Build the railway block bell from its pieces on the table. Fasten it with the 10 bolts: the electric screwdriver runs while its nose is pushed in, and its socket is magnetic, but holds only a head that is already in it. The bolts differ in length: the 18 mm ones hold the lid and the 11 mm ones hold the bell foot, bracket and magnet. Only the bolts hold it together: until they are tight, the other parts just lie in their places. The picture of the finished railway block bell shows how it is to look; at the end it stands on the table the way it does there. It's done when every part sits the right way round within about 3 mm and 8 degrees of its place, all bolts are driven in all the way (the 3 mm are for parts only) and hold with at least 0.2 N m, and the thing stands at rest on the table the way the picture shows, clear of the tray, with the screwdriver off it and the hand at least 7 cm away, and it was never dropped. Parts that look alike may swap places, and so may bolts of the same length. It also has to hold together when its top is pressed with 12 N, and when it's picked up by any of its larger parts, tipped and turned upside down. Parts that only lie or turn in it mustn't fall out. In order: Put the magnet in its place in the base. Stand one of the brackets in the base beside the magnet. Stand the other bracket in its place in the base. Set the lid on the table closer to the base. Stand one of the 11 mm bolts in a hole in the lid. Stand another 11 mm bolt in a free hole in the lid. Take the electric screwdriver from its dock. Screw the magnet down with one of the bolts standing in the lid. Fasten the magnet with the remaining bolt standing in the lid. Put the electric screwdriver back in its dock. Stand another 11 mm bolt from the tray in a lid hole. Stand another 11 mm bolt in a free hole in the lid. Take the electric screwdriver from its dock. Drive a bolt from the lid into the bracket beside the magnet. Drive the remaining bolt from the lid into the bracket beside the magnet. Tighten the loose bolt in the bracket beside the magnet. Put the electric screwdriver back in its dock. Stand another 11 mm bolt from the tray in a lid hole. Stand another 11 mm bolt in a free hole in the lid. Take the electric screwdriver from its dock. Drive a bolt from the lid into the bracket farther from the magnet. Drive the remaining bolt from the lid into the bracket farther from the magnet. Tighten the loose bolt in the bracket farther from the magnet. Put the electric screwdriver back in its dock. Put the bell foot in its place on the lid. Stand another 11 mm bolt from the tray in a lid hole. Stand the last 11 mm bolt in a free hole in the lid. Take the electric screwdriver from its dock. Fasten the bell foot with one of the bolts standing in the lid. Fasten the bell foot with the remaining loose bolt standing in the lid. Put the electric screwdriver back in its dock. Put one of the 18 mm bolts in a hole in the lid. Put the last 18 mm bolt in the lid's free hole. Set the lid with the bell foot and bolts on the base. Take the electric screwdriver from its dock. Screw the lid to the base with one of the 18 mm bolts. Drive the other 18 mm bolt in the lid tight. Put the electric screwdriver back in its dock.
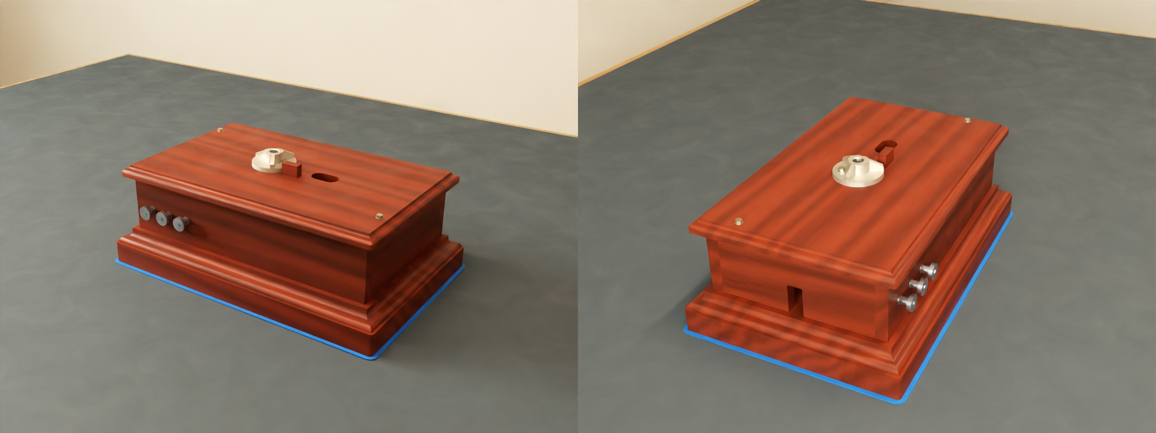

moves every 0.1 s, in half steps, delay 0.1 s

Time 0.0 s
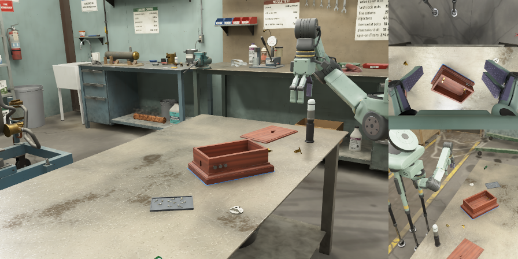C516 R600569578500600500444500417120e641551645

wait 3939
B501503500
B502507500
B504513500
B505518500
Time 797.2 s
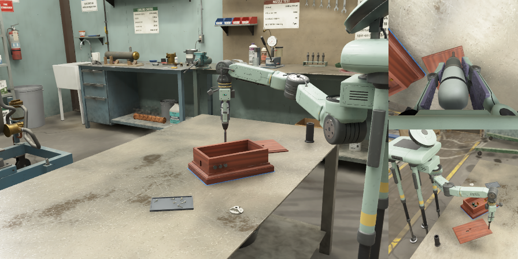C516 R538612695500600499508501600035e611569645

R500508500
R500510500
R500510500
R500510500
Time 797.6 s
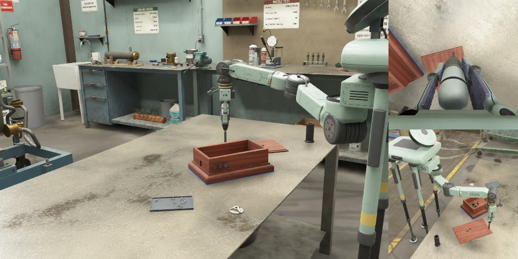C516 R538613695500600500506500600035e612569645

hold
hold
hold
hold
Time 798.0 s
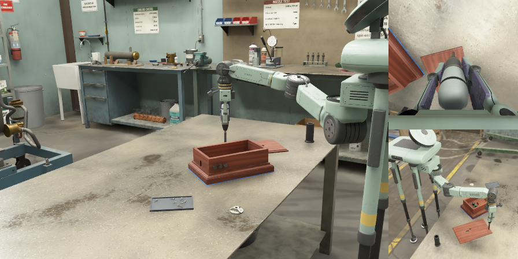C516 R538613695500600500506500600035e612569645

hold
hold
hold
hold
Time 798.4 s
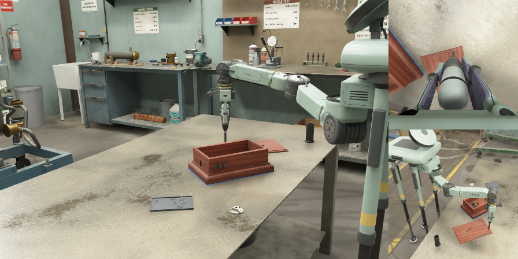C516 R538613695500600500506500600035e612569645

hold
hold
R498504499
R498502499
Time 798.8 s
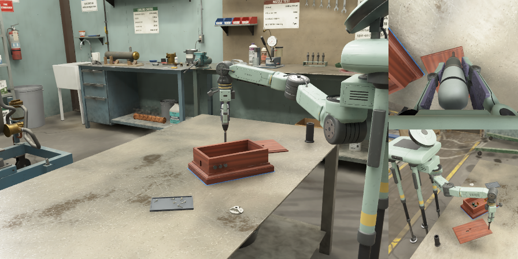C516 R538613695500600500506500600035e612569645

R500498500
R500494500
R500488500
R500478500
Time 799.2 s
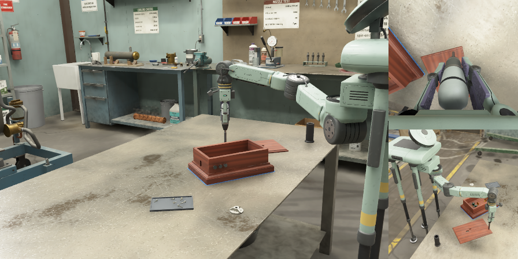C516 R538613695500600499506501600035e611569645

R501470498500498500500
R500466494500496500500
R499456480500492500500
R501446464500484500500
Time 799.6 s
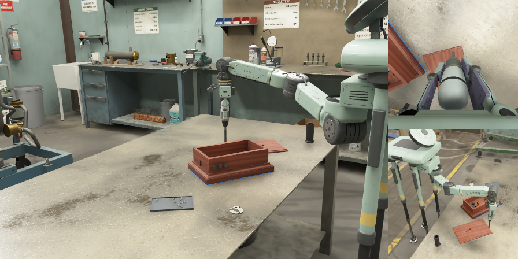C516 R538608695500600499505501600035e610567644

R502440445502478501500
R502438428500474500500
R501442415498472499500
R502450406498472499500
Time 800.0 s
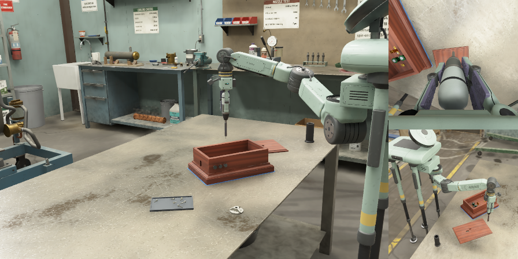C516 R539596683500600500490500599035e615560643

R504460405498474499500
R503466398498472499500
R501472397498472499500
R501476397498472499500
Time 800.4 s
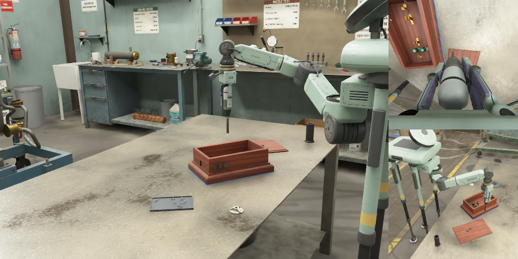C516 R539587663500600500469500595035e622555642

R503482398498472499500
R502488396498470499500
R501500397498468499500
R501516402498468499500
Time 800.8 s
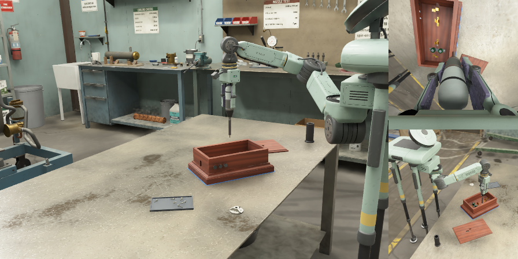C516 R540583641500600500449500586035e625552641

R502532423498472499500
R499544442497478501500
R498550465498486499500
R499552485498492499500
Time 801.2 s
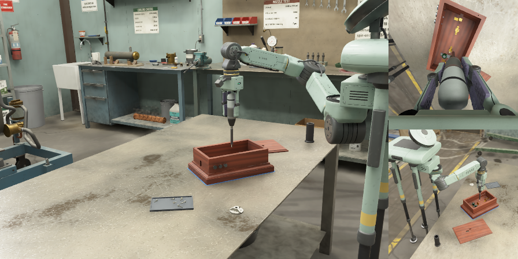C516 R540590623500600500433500574035e624555642

R500548496
R498538499
R500524500
R500512500
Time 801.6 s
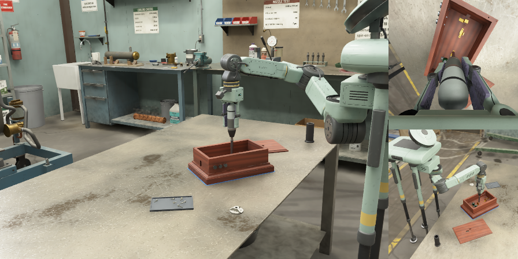C516 R540601621501600499430501571035e624560644

hold
hold
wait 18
R502498501
R504500501
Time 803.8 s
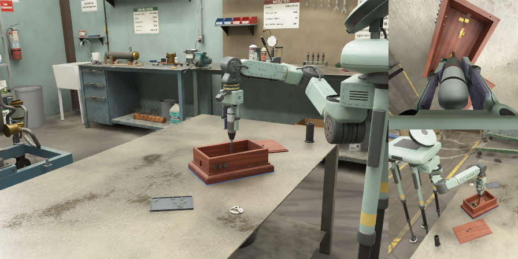C516 R540602621501600499430501571035e625561644

hold
hold
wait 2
R500502500
R500506500
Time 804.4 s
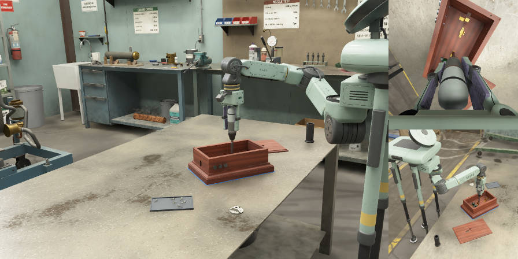C516 R540603621501600499430501571035e625561644

hold
hold
hold
hold
R500498500
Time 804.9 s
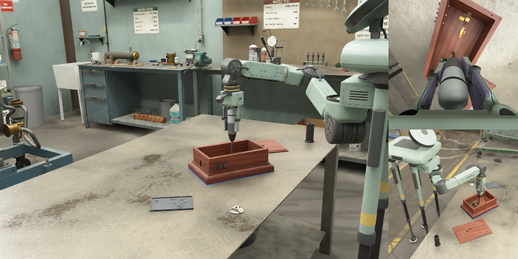C516 R540604621501600499430501571035e625562644

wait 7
R500500500
R500502500
R500506500
R500506500
R500506500
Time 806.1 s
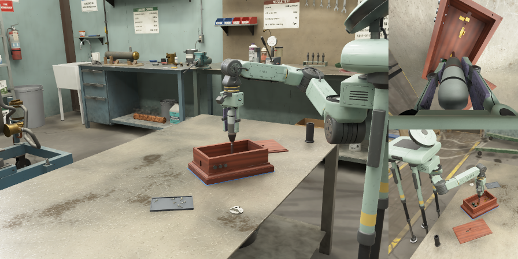C516 R540605621501600499430501571035e625562645

R500508500
hold
R500506500
hold
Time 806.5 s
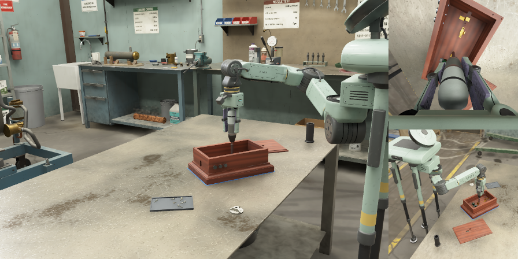C516 R540605621501600500430501571035e625562645

R500506500
hold
R500506500
hold
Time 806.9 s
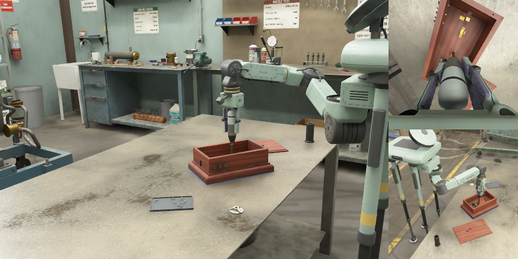C516 R540605621501600499430501571035e625562645

R500506500
hold
R500506500
hold
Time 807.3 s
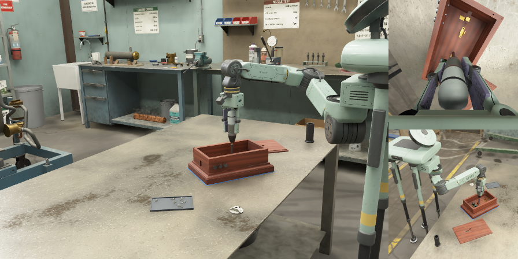C516 R540605621500600500430501571035e625562645

hold
R500506500
hold
hold
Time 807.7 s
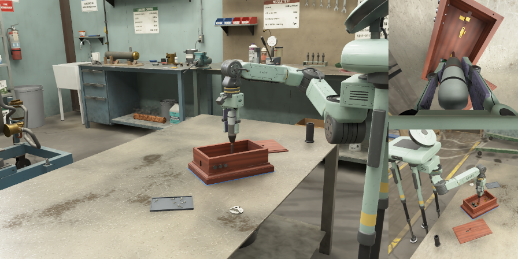C516 R540606621500600499430501571035e625563645

hold
R500506500
hold
hold
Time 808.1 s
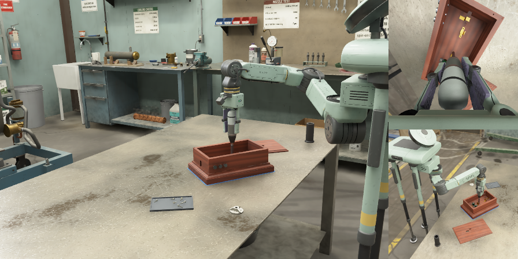C516 R540606621500600499430501571035e625563645

R500506500
hold
hold
R500506500
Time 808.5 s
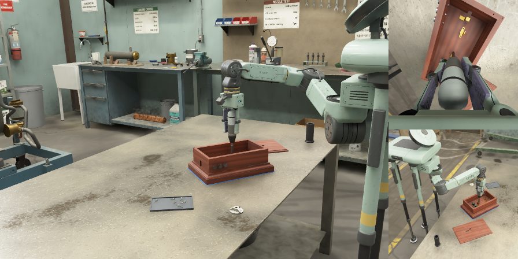C516 R540606621500600499430501571035e625563645

hold
hold
R500506500
hold
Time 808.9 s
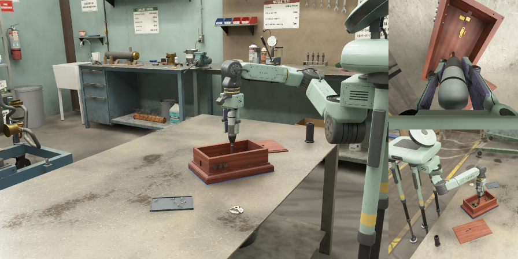C516 R540606621500600499430501571035e625563645

hold
R500506500
hold
hold
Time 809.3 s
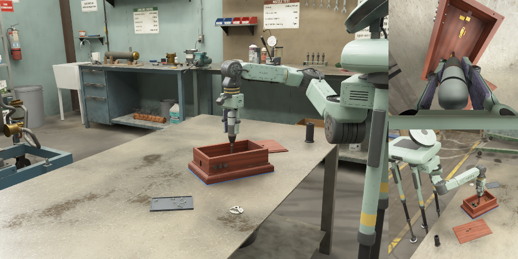C516 R540606621500600499430501571035e625563645

R500506500
hold
R500506500
hold
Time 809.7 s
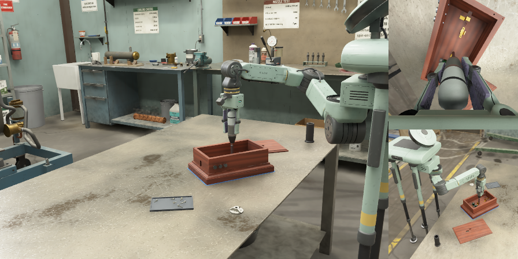C516 R540606621500600499429501571035e625563645

hold
hold
R500508500
hold
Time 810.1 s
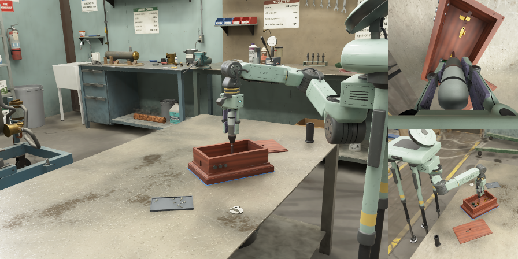C516 R540606621500600499430501571035e625563645

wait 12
R500504500
R500502500
R500498500
R500492500
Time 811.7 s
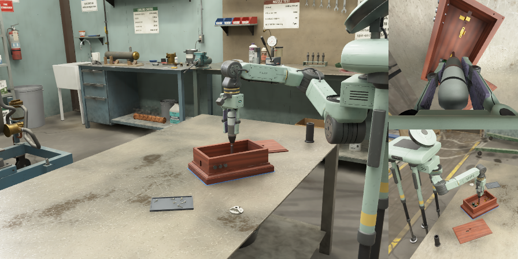C516 R540606621501600499430501571035e625563645

R500482500
R503468499
R506456500
R511458504
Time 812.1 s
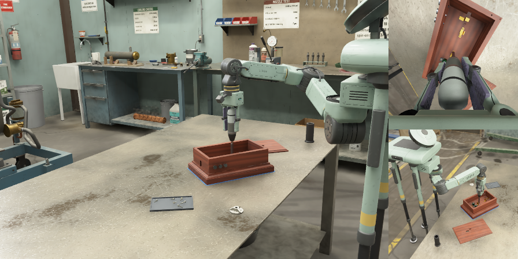C516 R540603621501600499430501571035e625561644

R516466508500502500500
R522482509500504500500
R524508509500504500500
R519528507
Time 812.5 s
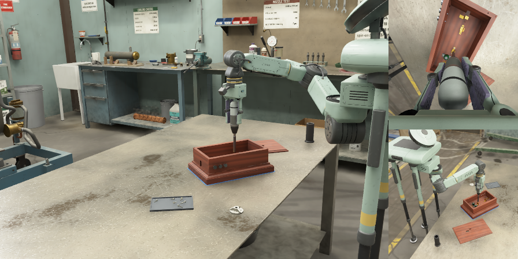C516 R543596623500600500431501573035e628558643

R511534504
R504526501
R500516500
R498508499500502500500
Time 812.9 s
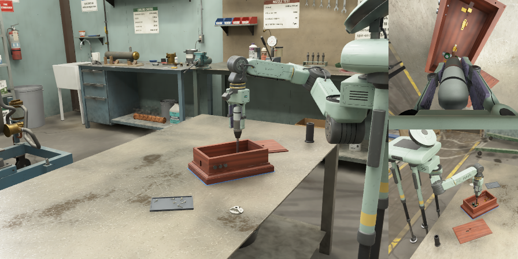C516 R546603624500600500432501573035e632562645

hold
hold
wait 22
R501500498
R501504498
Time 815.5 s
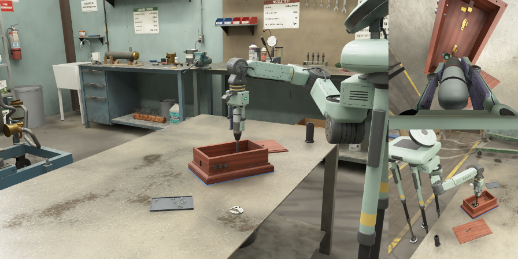C516 R546604624500600500432501574035e632562645

R500506500
R502506501
R502506501
R500508500
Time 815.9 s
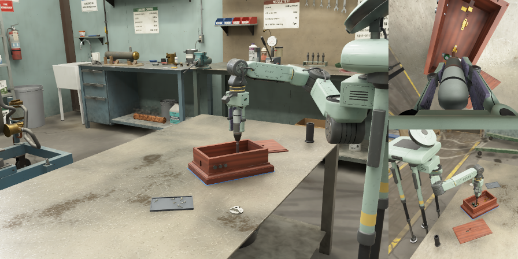C516 R546605624500600500432500574035e632563645

R499510502
hold
R500508500
hold
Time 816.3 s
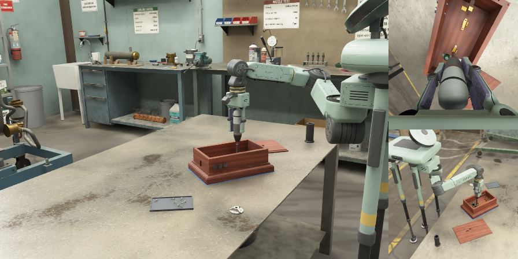C516 R546606624500600500432500574035e632563645

hold
hold
hold
R500506500
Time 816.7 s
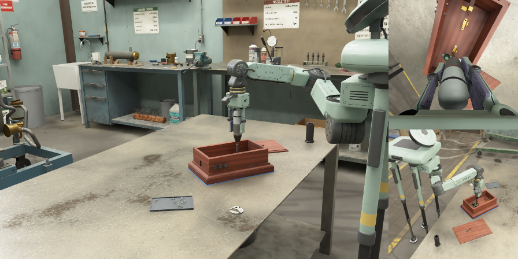C516 R546606624500600500432500574035e632563645

R500506500
hold
hold
R500506500
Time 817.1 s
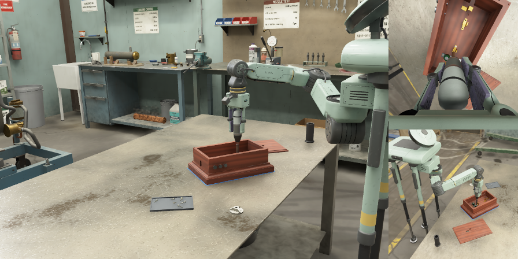C516 R546606624500600500432500574035e632563645

hold
R500506500
hold
R500506500
